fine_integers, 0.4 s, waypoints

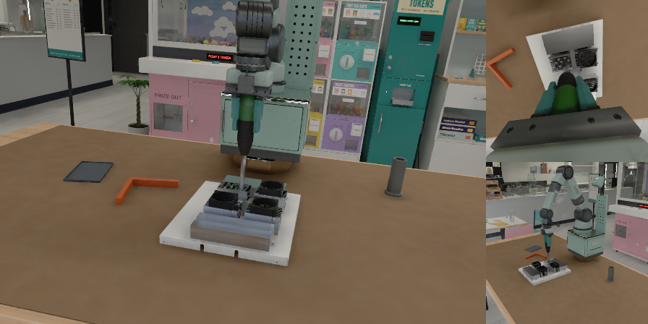R 361 1 214, 0 0 -100, 2 100 0, 37. Camera 1210 152 428, -93 -17 -33, -20 98 7
36095,142,21393,-247,-31402,19,3705

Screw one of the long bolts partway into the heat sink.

36019,158,21366,-265,-31395,12,2707
